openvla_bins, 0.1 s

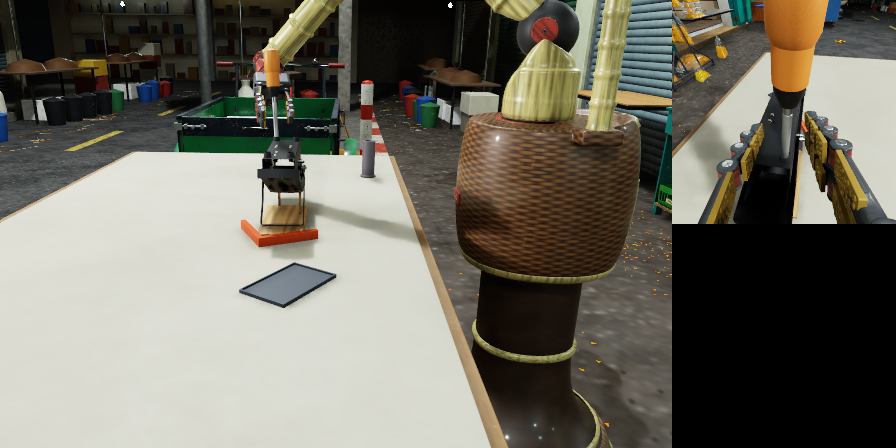R -142 -258 1314, 16 65 -74, -98 1 -20, 50. Base. Camera 400, 1 -95 -31

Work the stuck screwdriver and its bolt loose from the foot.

128 128 127 129 132 127 97 128 128 128
